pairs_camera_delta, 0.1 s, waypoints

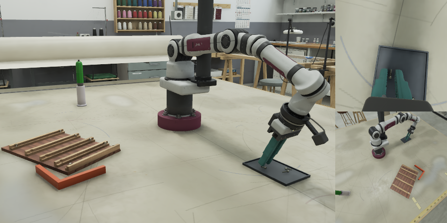R 264 131 861, -25 77 58, 83 -14 55, 12. Camera 379, 0 -97 -26

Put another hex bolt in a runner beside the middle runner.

position x=+0 y=+3 z=+1 rotation rx=+0.1 ry=-0.7 rz=-0.4
